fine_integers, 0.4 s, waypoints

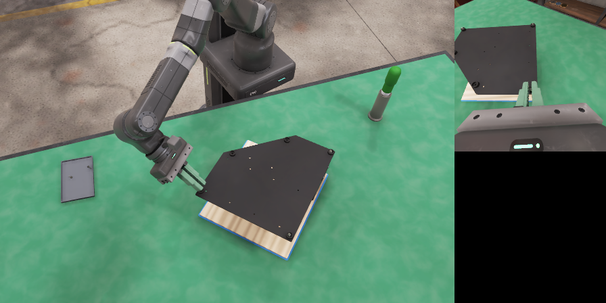R 501 -476 160, 61 40 -68, 55 -84 0, 6. Camera 996 -699 1057, -49 31 -81, 53 85 0
50147,-47582,15951,-25769,-7705,-11136,602

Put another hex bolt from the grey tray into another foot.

50725,-47221,15361,-25760,-7694,-11141,351
